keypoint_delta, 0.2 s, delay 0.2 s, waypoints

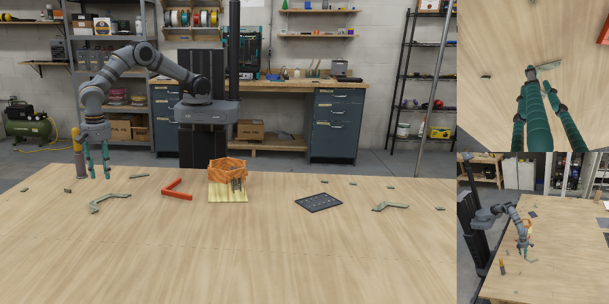R -470 504 1183, 1 100 0, 91 0 42, 49. Base. Camera 595, 0 33 94, 100 0 0

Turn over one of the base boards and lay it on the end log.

R501538500498500500498500500 B500500500
